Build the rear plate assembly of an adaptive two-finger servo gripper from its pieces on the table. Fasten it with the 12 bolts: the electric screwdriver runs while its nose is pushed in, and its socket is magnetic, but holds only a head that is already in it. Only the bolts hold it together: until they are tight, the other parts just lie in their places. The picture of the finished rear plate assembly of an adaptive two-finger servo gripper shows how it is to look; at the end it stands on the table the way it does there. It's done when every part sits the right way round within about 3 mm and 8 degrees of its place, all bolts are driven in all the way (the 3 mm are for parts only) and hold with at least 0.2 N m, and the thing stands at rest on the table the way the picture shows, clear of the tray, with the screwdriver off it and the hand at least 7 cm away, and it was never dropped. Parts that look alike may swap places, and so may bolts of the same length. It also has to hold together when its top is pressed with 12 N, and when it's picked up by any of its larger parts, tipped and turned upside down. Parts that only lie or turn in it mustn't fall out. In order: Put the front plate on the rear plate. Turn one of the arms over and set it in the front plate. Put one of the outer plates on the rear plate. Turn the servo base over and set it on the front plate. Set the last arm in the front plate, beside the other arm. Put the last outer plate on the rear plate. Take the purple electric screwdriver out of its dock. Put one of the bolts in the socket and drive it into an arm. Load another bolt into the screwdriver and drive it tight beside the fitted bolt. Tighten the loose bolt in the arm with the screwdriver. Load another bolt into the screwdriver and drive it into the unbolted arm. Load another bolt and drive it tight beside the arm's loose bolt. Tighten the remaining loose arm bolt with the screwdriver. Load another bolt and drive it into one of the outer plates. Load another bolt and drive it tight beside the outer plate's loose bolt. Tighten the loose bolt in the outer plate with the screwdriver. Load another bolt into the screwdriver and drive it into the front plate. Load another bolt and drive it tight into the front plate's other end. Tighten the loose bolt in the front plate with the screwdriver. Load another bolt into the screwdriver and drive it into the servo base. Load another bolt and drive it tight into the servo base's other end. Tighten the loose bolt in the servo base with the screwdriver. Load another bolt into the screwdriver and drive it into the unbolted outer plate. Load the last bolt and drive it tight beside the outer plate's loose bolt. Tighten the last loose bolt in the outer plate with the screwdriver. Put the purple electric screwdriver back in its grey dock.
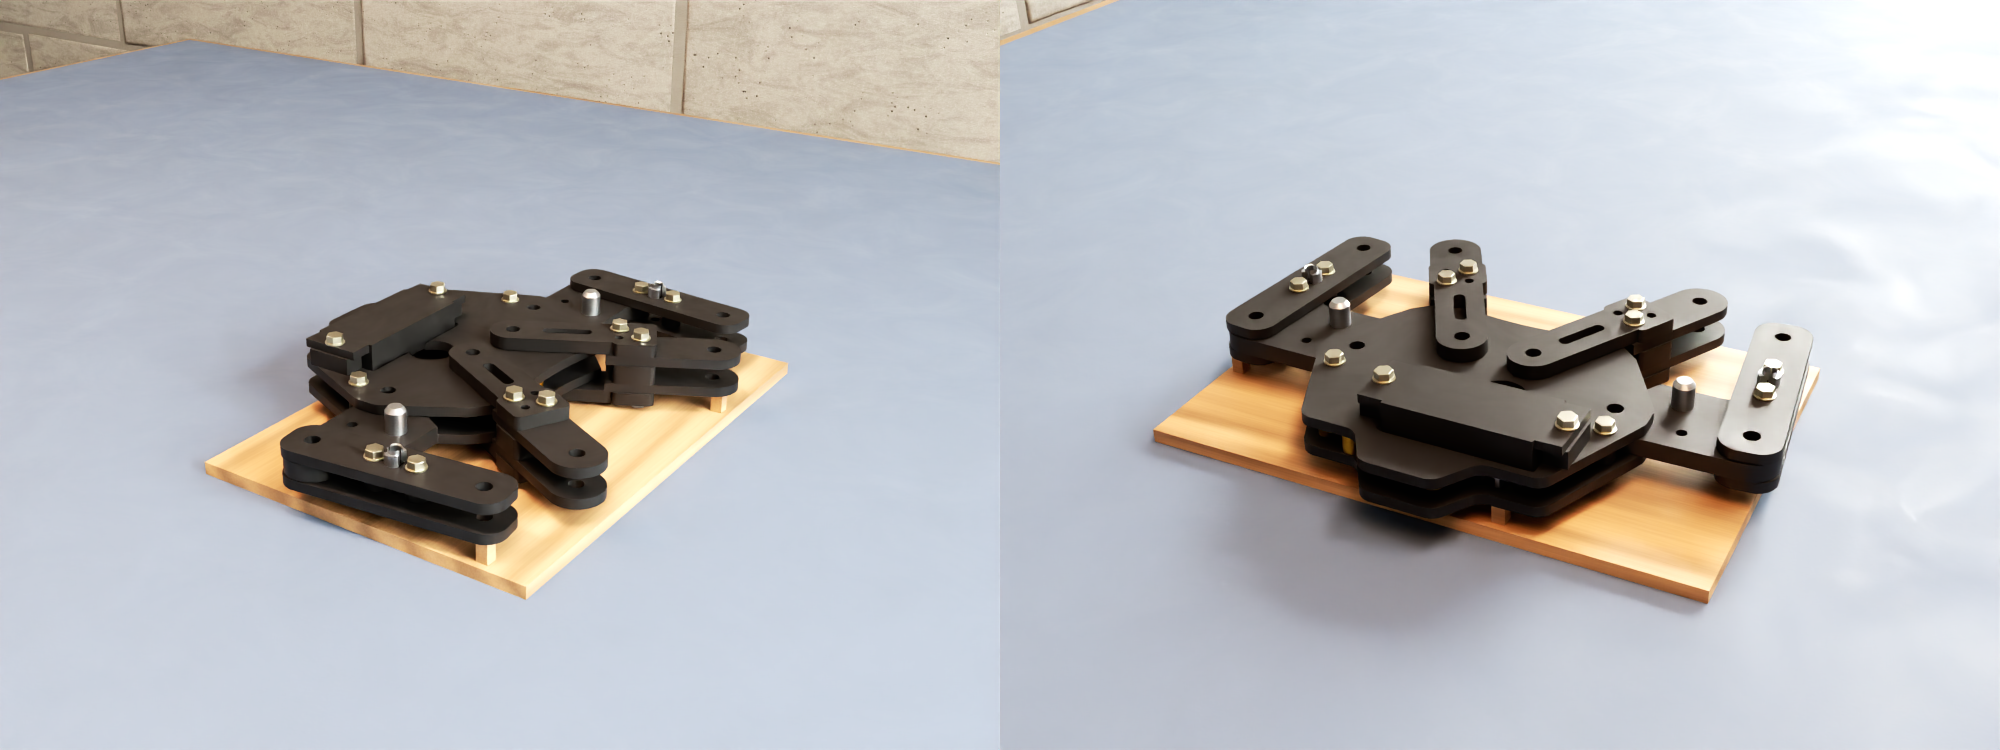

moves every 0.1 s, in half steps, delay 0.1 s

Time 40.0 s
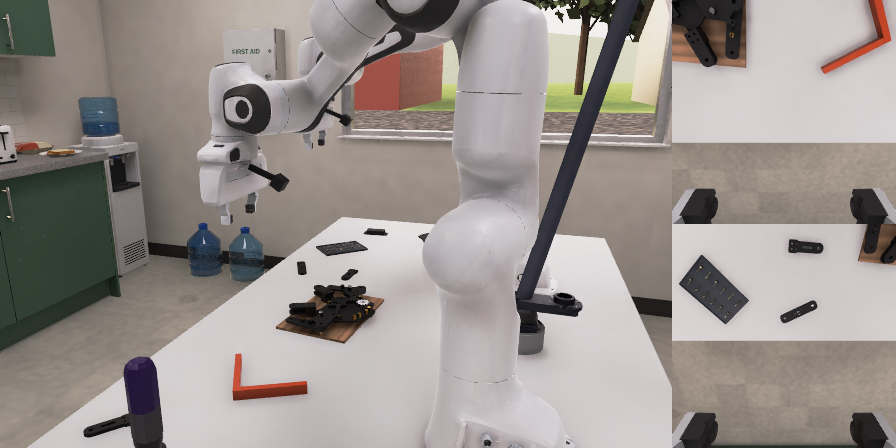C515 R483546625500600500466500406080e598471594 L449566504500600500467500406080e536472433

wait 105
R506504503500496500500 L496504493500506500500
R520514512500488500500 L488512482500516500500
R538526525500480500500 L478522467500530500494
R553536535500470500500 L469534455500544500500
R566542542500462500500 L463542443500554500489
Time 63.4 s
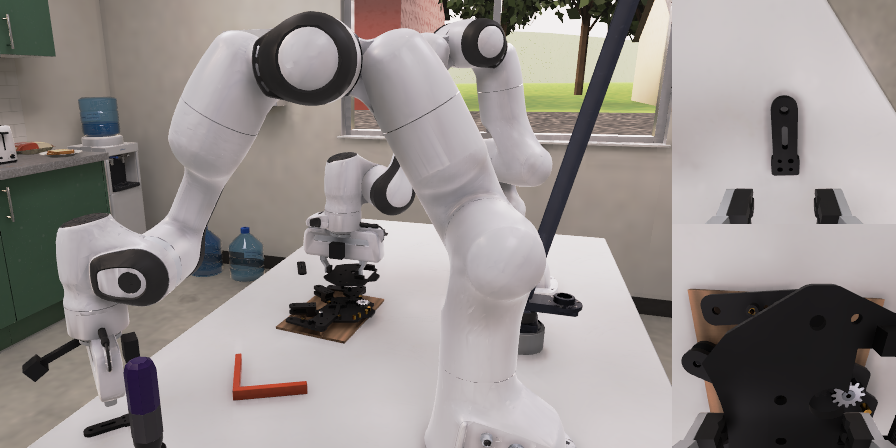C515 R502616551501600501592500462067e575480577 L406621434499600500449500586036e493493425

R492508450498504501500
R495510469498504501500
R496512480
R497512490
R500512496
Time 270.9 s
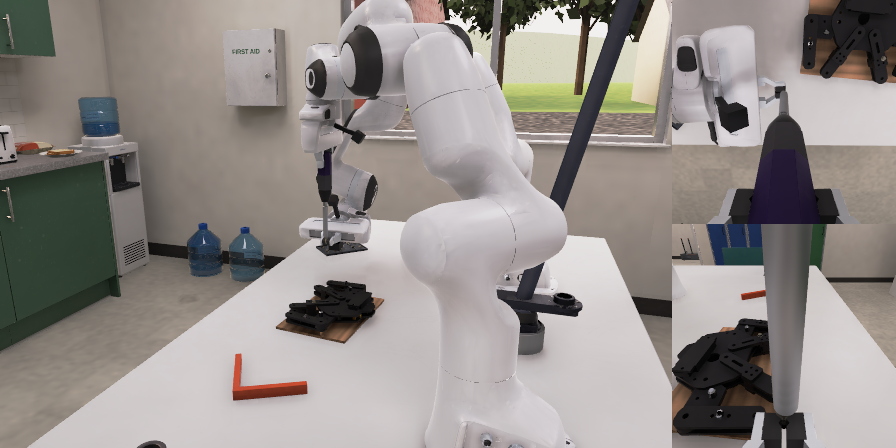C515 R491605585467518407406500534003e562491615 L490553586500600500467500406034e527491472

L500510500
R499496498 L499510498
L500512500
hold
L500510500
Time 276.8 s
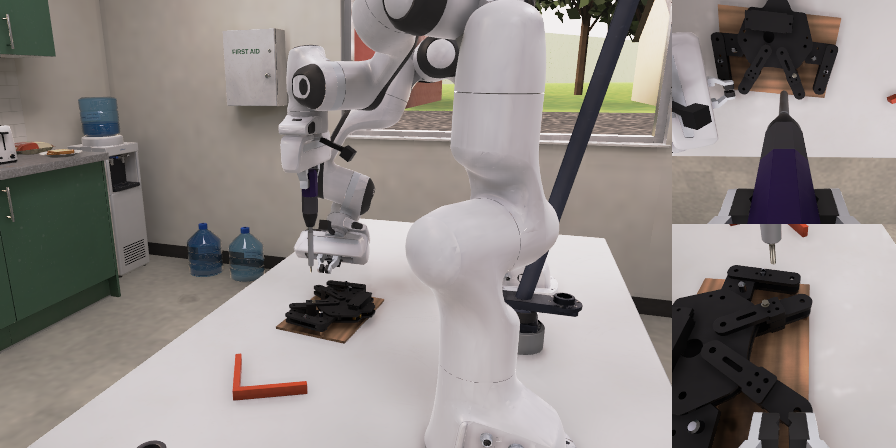C515 R489618563472555422406500534006e561487599 L483559537500600501467501406034e541473438

R496512488 L497546490
R498510492 L499534498
R499506494 L498526501
L498518501
L498512501
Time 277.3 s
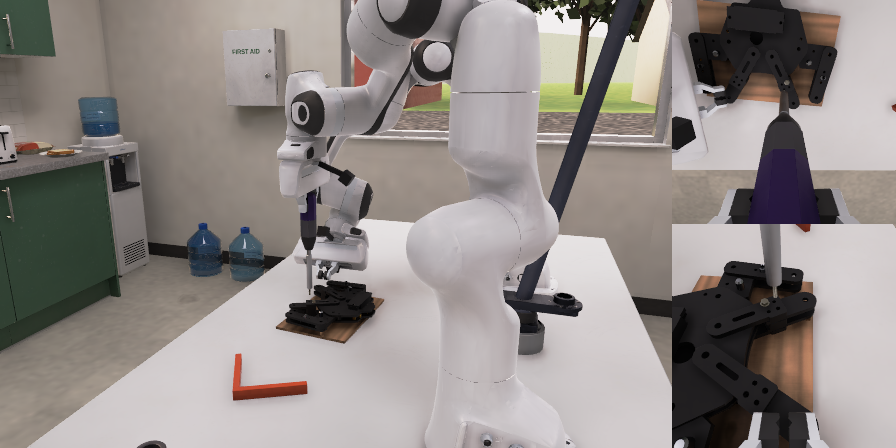C515 R489621560472556422406500534006e559489598 L482570535500600500467500406034e539473440

L498508501
L498506501
hold
hold
hold
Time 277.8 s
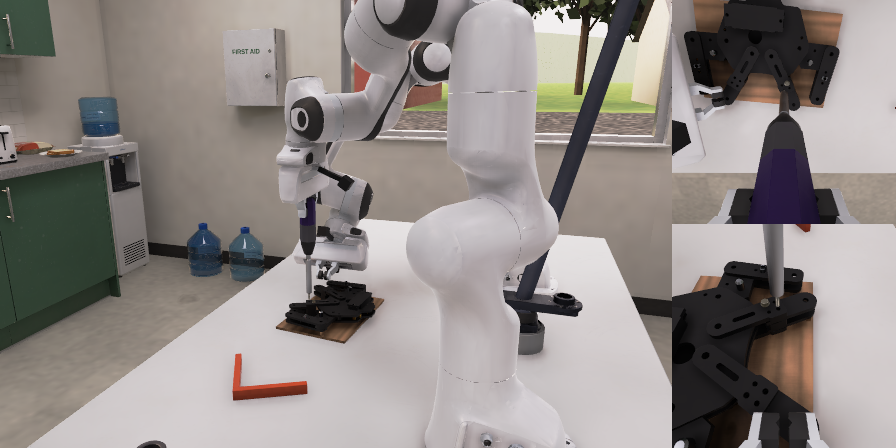C515 R489621561472556422406500534006e559489598 L481572535500600500467500406034e538474441

hold
hold
hold
hold
hold
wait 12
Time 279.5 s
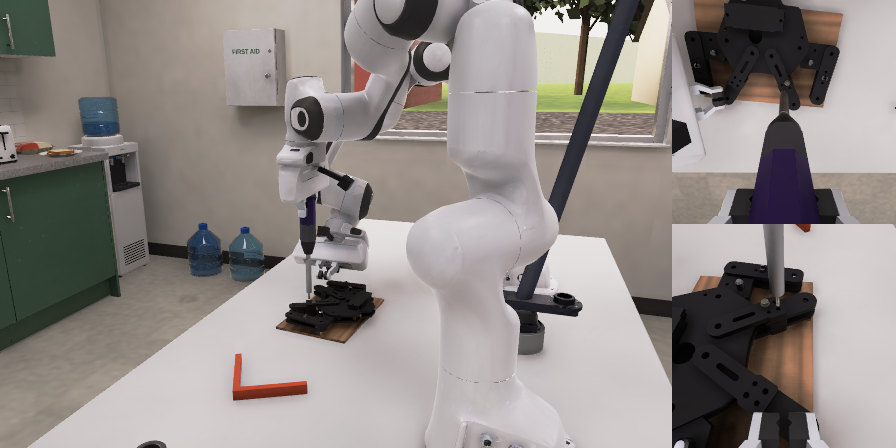C515 R489621561472556422406500534006e559489598 L481572535500600500467500406034e538474441

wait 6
L499500498
L501504497
L501504497
L500502500
L500504500
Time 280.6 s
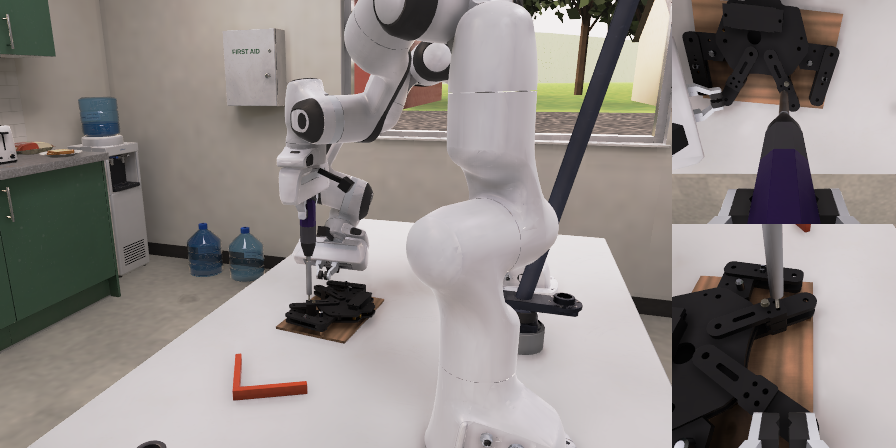C515 R489621561472556422406500534006e559489598 L482573535500600500467500406034e538474441

L500508500
L500506500
hold
L500498500
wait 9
L501498502
L499502503
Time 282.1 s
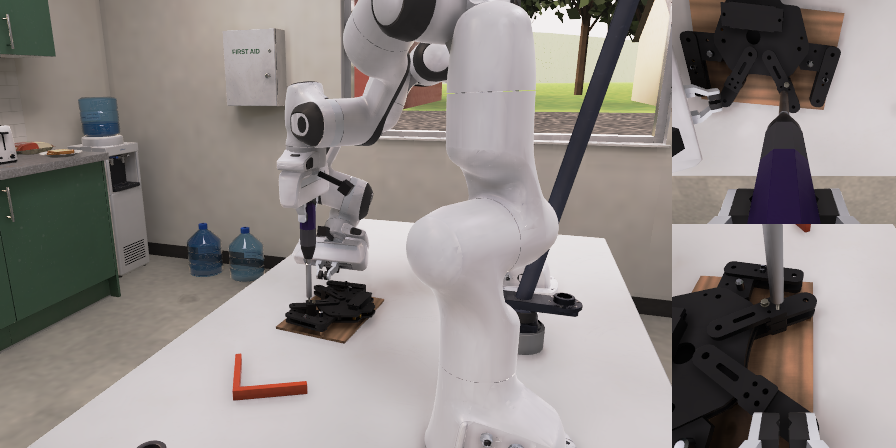C515 R489621561472556422406500534006e559489598 L481575535500600500467500406034e537474442

L499508503
L500508500
hold
L500500500
hold
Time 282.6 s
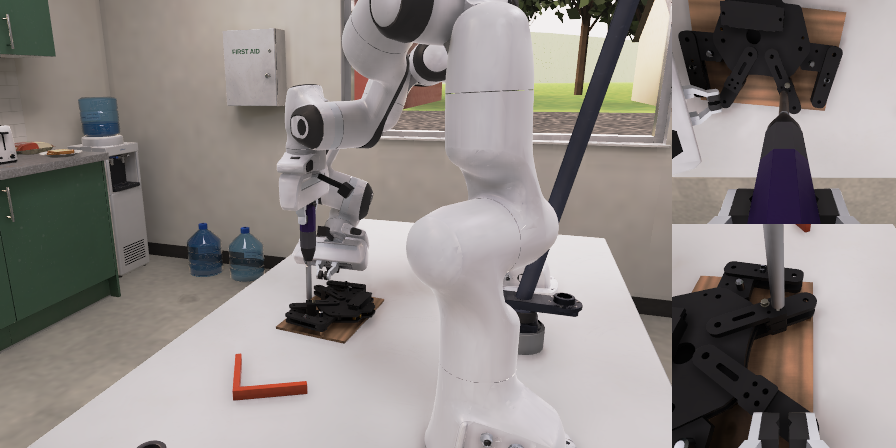C515 R489621561472556422406500534006e559489598 L481576535500600500467500406034e537474443

hold
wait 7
R500504500506500499500 L500502500
R499510503512500496500 L500506500
R498510501513500495500 L499508498
R499510503512500496500 L499510498
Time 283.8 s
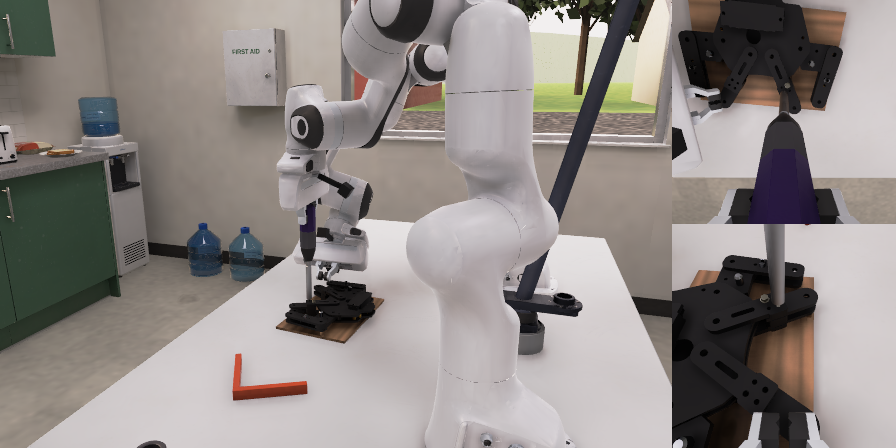C515 R489622561473559424406500534006e559489597 L481576536500600500467500406034e537474443

R500508500508500498500
R501510502 L502508499
R500508500502500499500
R500506500
R500504500
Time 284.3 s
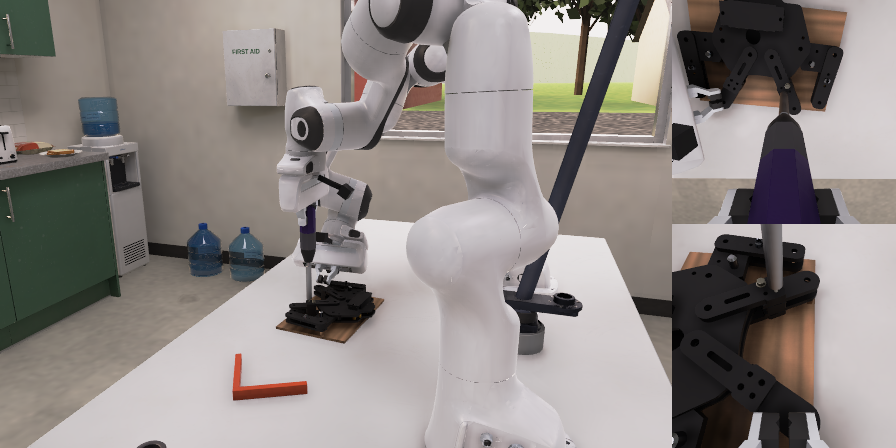C515 R489624561474564428406500534006e558490596 L481577535500600500467500406034e536474443

hold
R500502500
R500502500
R500504500
hold
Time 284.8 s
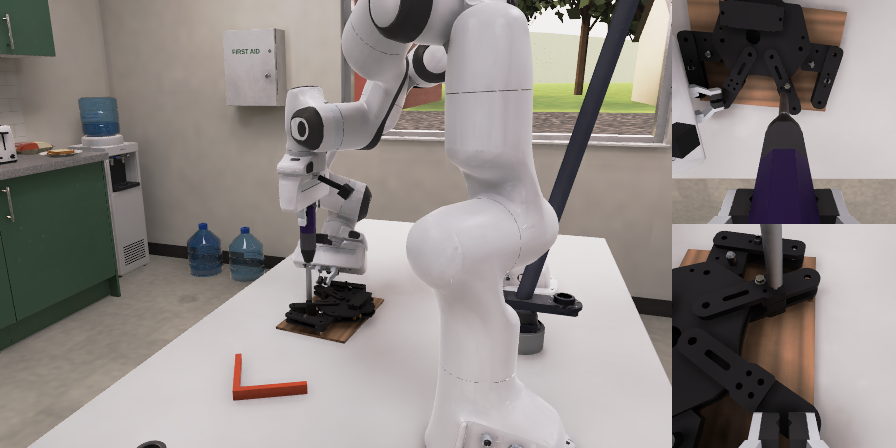C515 R489625561474564428406500534006e557490596 L481577535500600500467500406034e536474443

hold
R501502502
hold
R500504500
hold
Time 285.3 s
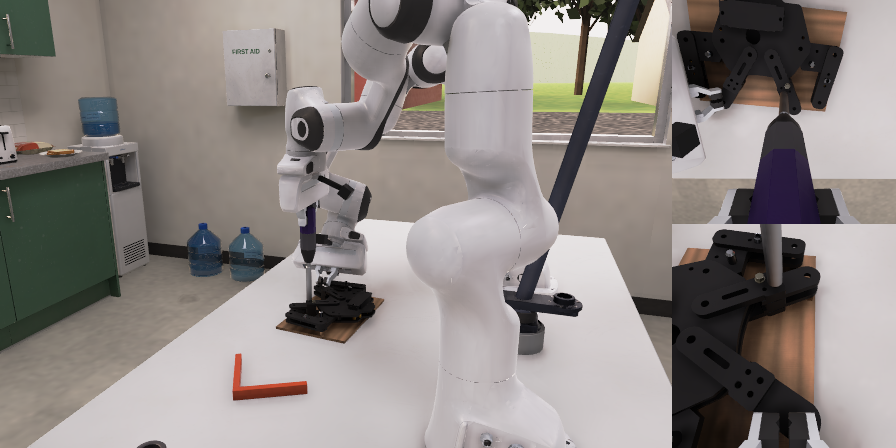C515 R489625561474564428406500534006e557491596 L481577535500600500467500406034e536474443

hold
R502506499
hold
hold
hold
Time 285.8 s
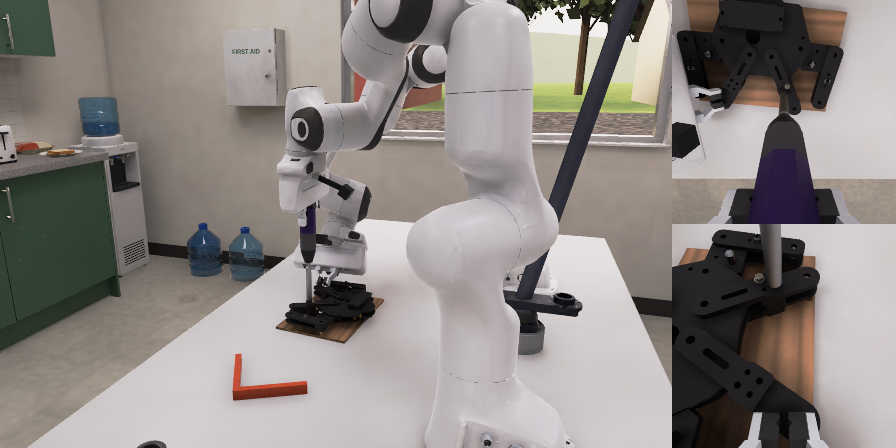C515 R488625561474564428406500534006e557491596 L481577535500600500467500406034e536474443

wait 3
L500506500
hold
L500508500
hold
hold
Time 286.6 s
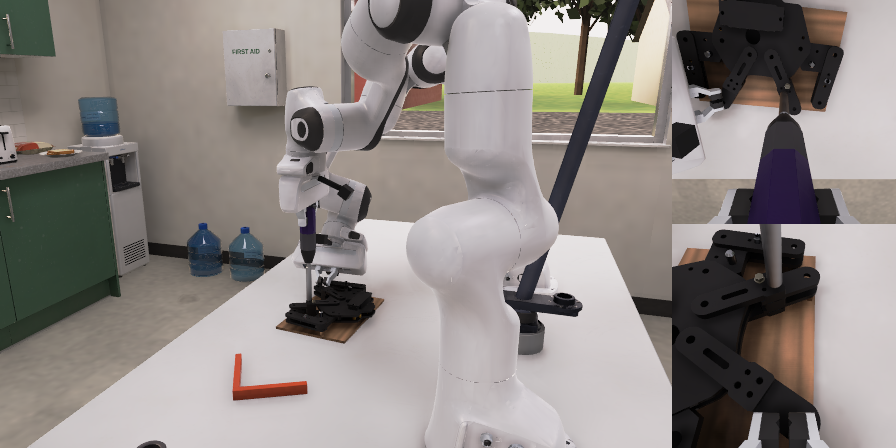C515 R488625561474564428406500534006e557491596 L481578535500600500467500406034e536474443

hold
hold
hold
hold
hold
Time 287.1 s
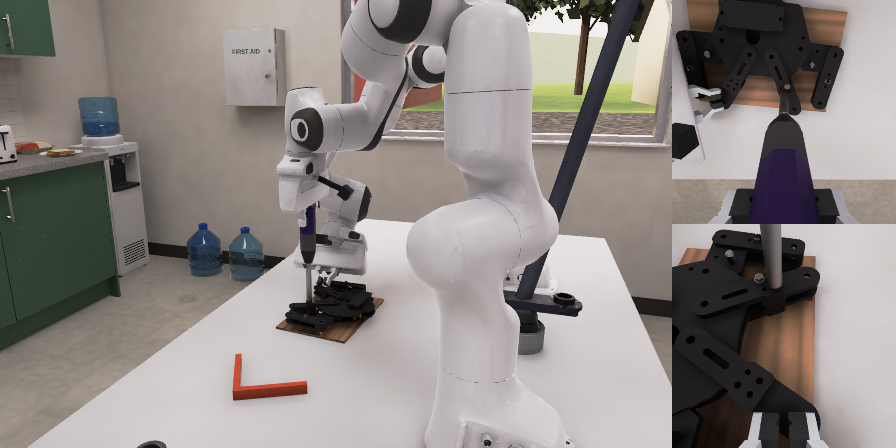C515 R488625561474564428406500534006e557491596 L481578536500600500467500406034e536474443

L499508498
hold
hold
L502506499
hold
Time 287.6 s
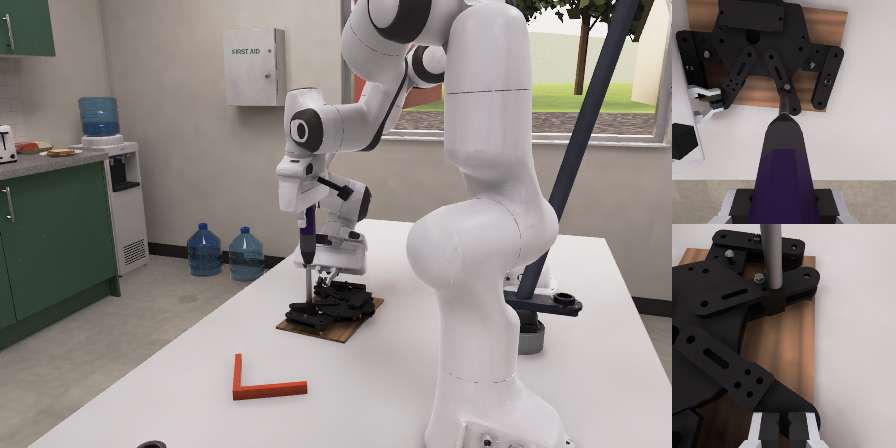C515 R488625561474564428406500534006e557491596 L481578535500600500467500406034e536475443

L500508500
hold
hold
hold
hold
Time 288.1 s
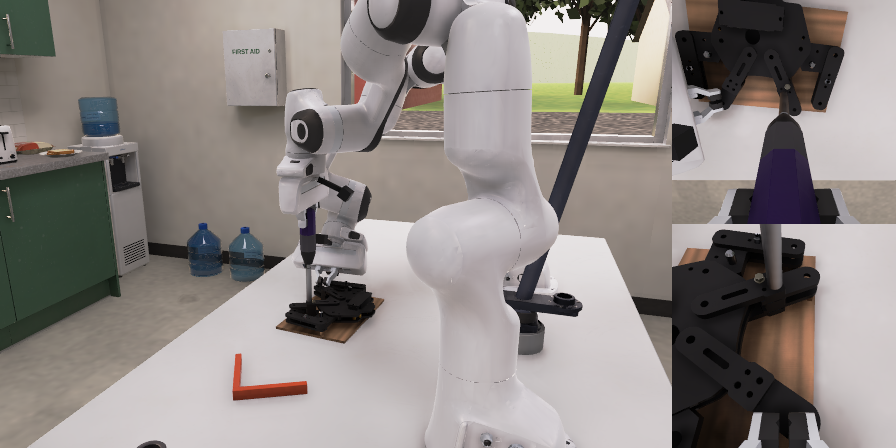C515 R488625561474564428406500534006e557491596 L481578536500600500467500406034e536475444

L502508499
hold
hold
hold
hold
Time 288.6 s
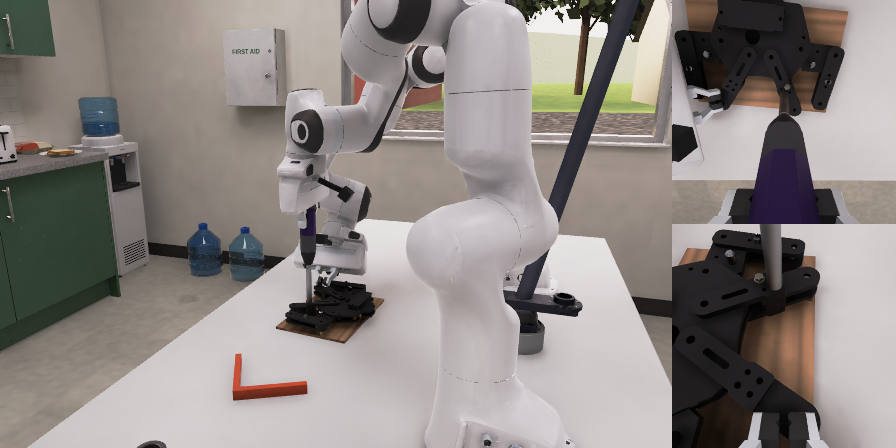C515 R488625561474564428406500534006e557491596 L481578535500600500467500406034e536475444

L500508500
hold
hold
hold
hold
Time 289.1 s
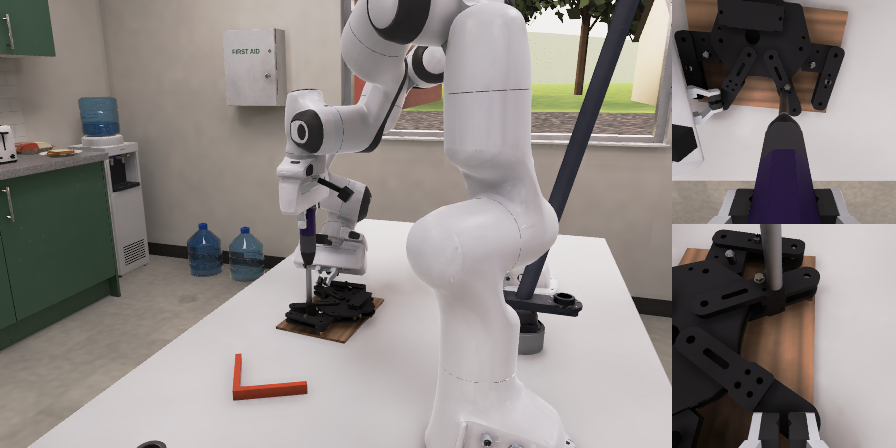C515 R488625561474564428406500534006e557491596 L481579536500600500467500406034e536475444

L501508497
hold
hold
L500508500
hold
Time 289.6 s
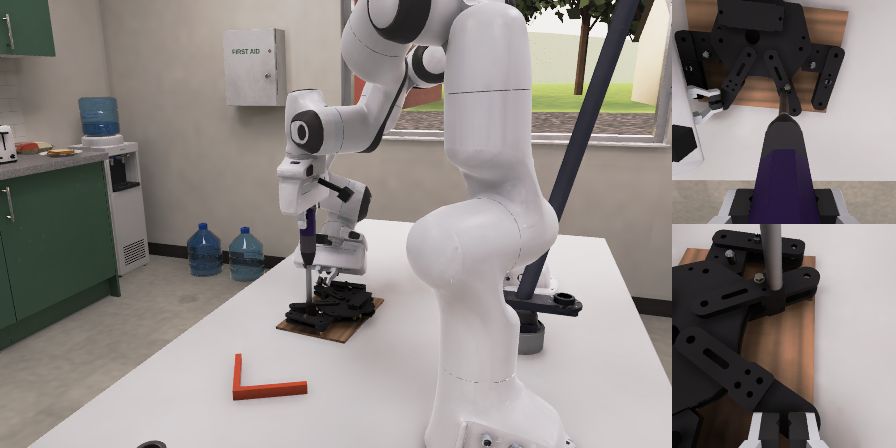C515 R488625561474564428406500534006e557491596 L481579535500600500467500406034e536475444

hold
hold
hold
hold
hold
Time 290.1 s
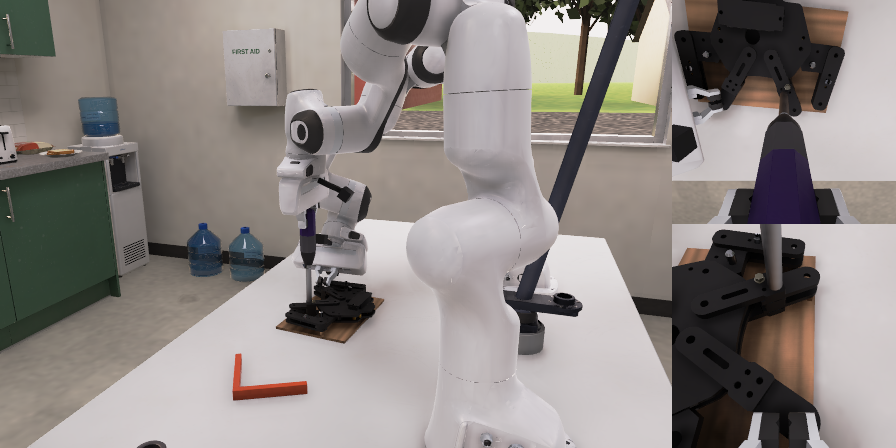C515 R488625561474564428406500534006e557491596 L481579535500600500467500406034e536475444

hold
hold
hold
hold
hold
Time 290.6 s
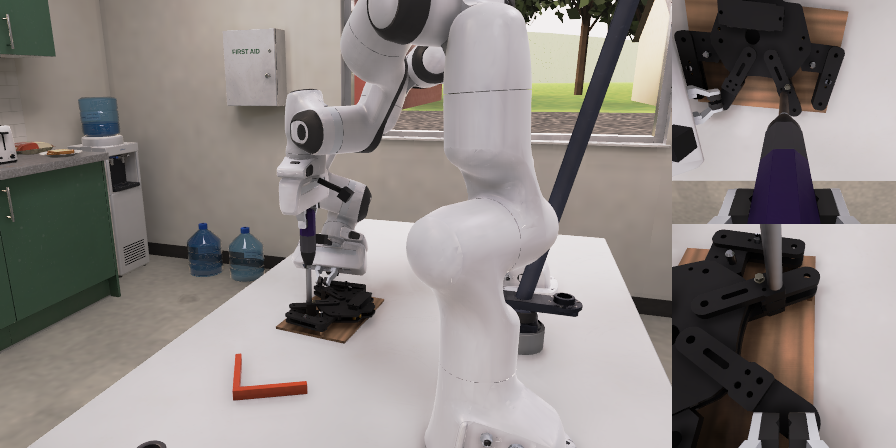C515 R488625561474564428406500534006e557491596 L481579535500600500467500406034e536475444

hold
hold
hold
hold
hold
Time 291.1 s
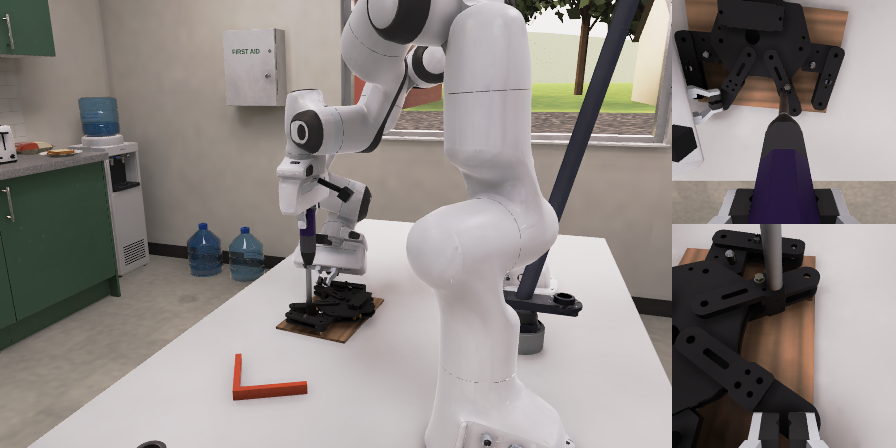C515 R488625561474564428406500534006e557491596 L481579535500600500467500406034e536475444

L502504499
L502498499
L502492499
L502488499
L504478498
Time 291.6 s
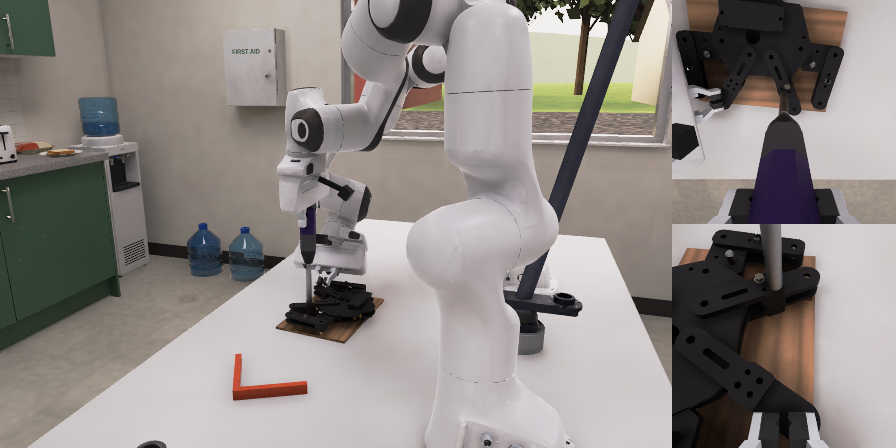C515 R488625561474564428406500534006e557491596 L482578535500600500467500406034e536474443

L506468494
L510474493
L512492489
L511504492
L504508495
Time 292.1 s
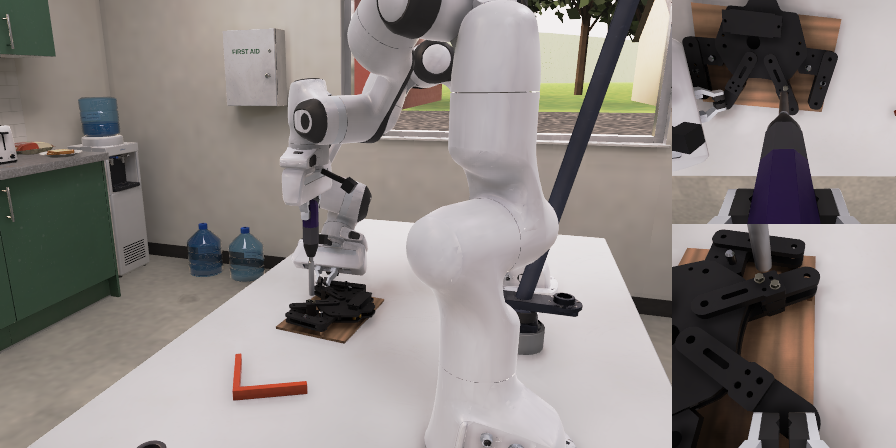C515 R488625561474564428406500534006e557491596 L484574534500600500467500406034e539473440

L500506500
L500502500
hold
hold
hold
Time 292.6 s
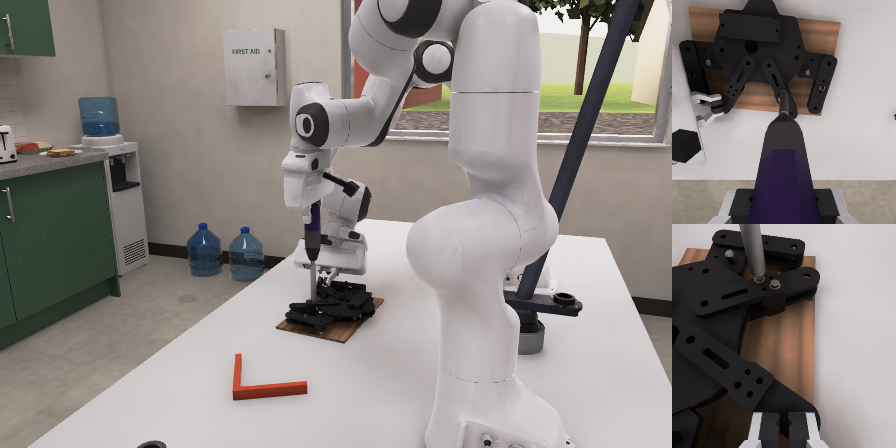C515 R488625561474564428406500534006e557491596 L484575533500600500467500406034e539473440

hold
hold
hold
hold
L498500501
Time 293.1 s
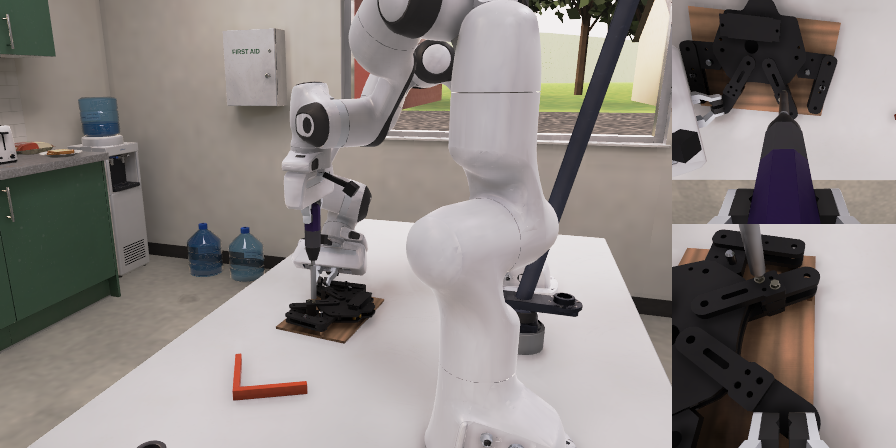C515 R488625561474564428406500534006e557491596 L484575533500600500467500406034e539473440

L498504501
L498506501
L500506500
hold
hold
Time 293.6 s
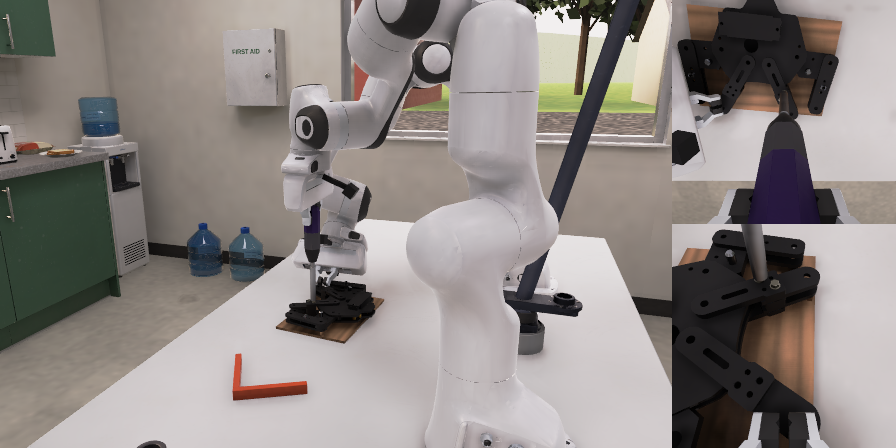C515 R488625561474564428406500534006e557491596 L484576533500600500467500406034e539473441

L500500500
hold
hold
hold
hold
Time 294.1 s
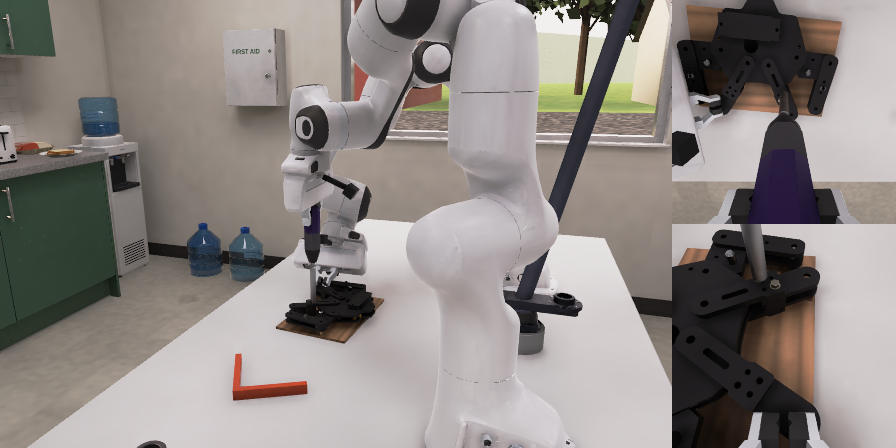C515 R488625561474564428406500534006e557491596 L484576533500600500467500406034e539473441

hold
L500502500
L500504500
L500506500
L500508500
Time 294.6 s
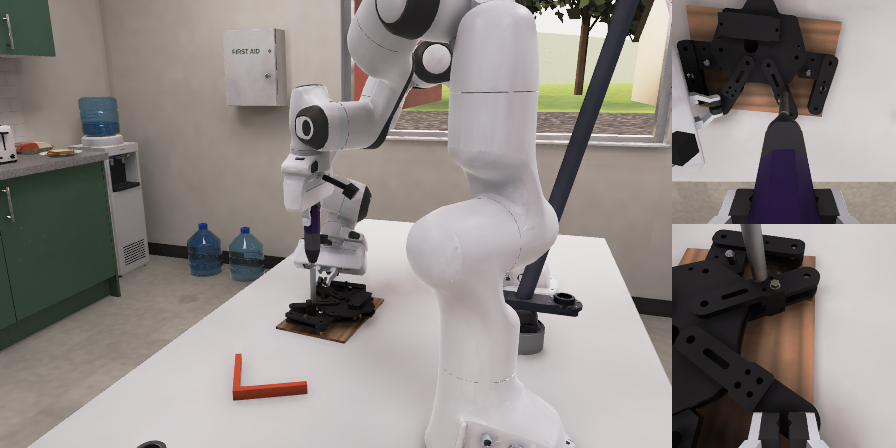C515 R488625561474564428406500534006e557491596 L484576533500600500467500406034e538473441

hold
hold
L499506498
hold
hold
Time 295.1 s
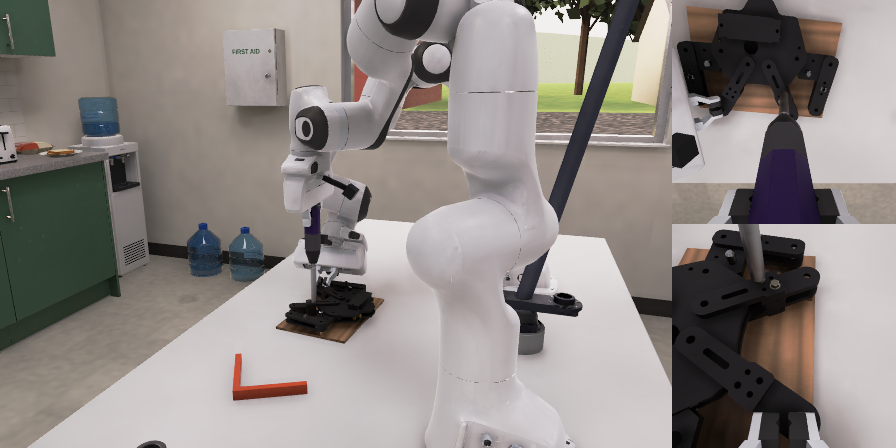C515 R488625561474564428406500534006e557491596 L484577533500600500467500406034e538474441

L500502500
hold
hold
L500504500
hold
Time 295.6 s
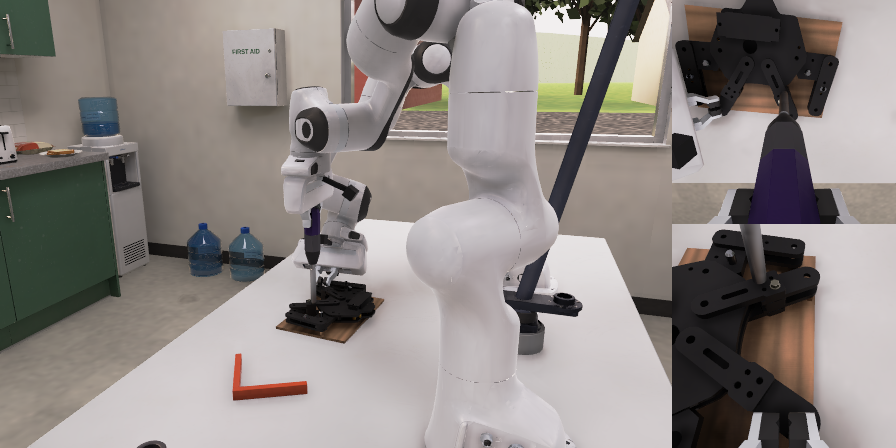C515 R488625561474564428406500534006e557491596 L484577533500600500467500406034e538474441

hold
L500506500
hold
hold
L500506500
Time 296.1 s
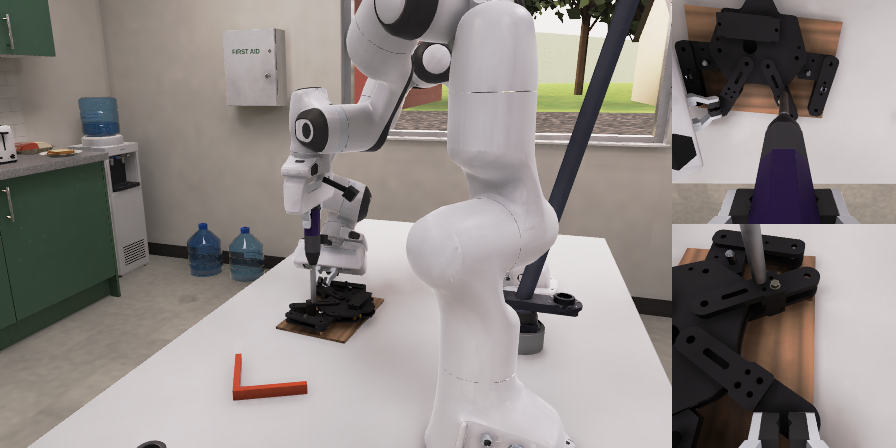C515 R488625561474564428406500534006e557491596 L484578533500600500467500406034e538474441

hold
hold
hold
hold
L500506500
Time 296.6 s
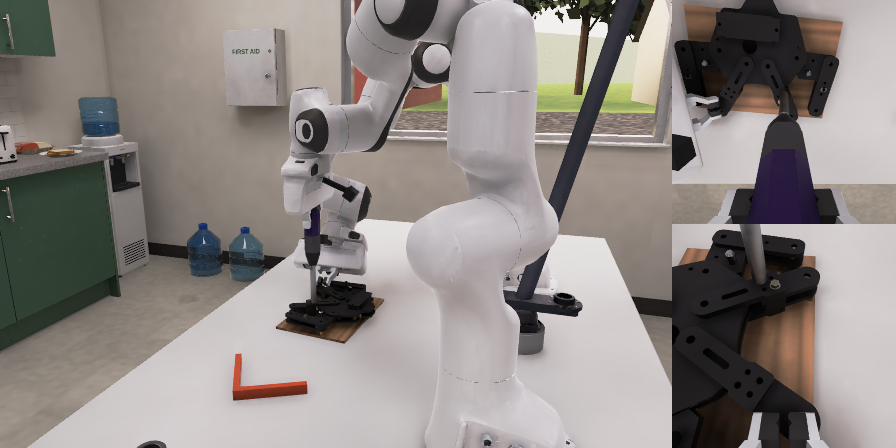C515 R488625561474564428406500534006e557491596 L484578533500600500467500406034e538474441

hold
hold
L500506500
hold
hold
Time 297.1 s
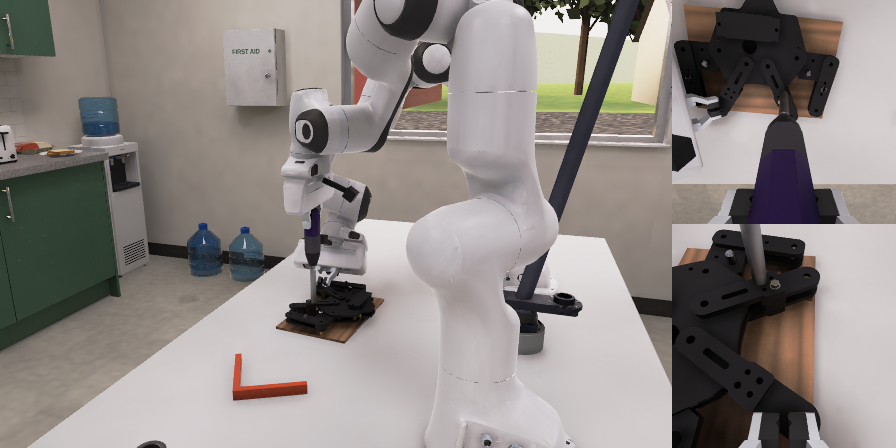C515 R488625561474564428406500534006e557491596 L484578533500600500467500406034e538474441

hold
hold
L500506500
hold
hold
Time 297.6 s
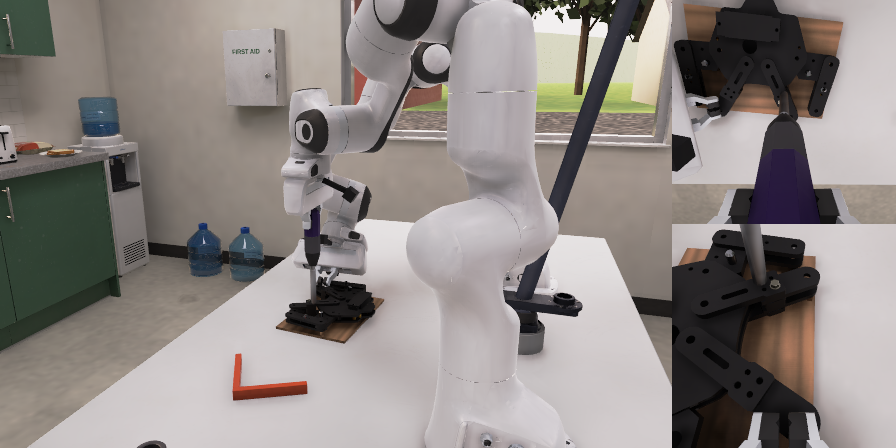C515 R488625561474564428406500534006e557491596 L484578533500600500467500406034e538474441

hold
hold
hold
hold
hold
hold
hold
hold
hold
hold
hold
hold
hold
hold
hold
hold
hold
hold
hold
hold
hold
hold
hold
hold
hold
hold
hold
hold
hold
hold
hold
hold
hold
hold
hold
hold
hold
hold
hold
hold
hold
hold
hold
hold
hold
L500506500
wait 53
L500504500
L500498500
L500492500
L502488499
L503478501
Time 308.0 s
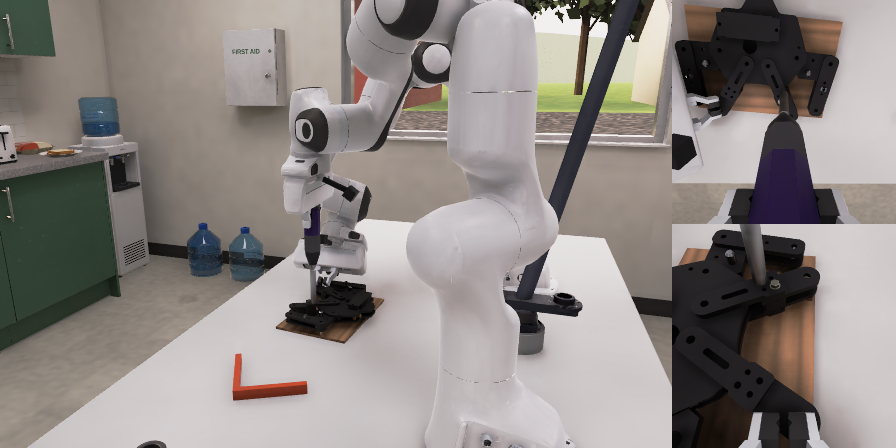C515 R488625561474564428406500534006e557491596 L484578533500600500467500406034e538474441

L501464502
R503500501 L500454500
R503484505 L497448499
R502466512 L498444501
R503448528505498502500 L499444507
